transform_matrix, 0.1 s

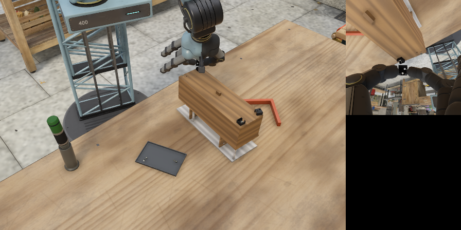R 587 243 993, -41 21 -89, -44 -90 -1, 16, tips 0 -21 158, 30 116 164, 0 18 159, -30 116 164. Base. Camera 1377 -184 1638, -65 28 -71, 39 92 0
matrix: 0.803 -0.436 -0.407 0.587 -0.383 -0.900 0.209 0.243 -0.457 -0.013 -0.889 0.993; gripper: 0.016; thumb: 0.000 -0.021 0.158; index: 0.030 0.116 0.164; middle: 0.000 0.018 0.159; ring: -0.030 0.116 0.164
base: 0.000 0.000 0.000

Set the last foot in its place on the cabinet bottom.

matrix: 0.876 -0.280 -0.394 0.587 -0.231 -0.958 0.167 0.243 -0.424 -0.055 -0.904 1.010; gripper: 0.014; middle: 0.000 0.016 0.159
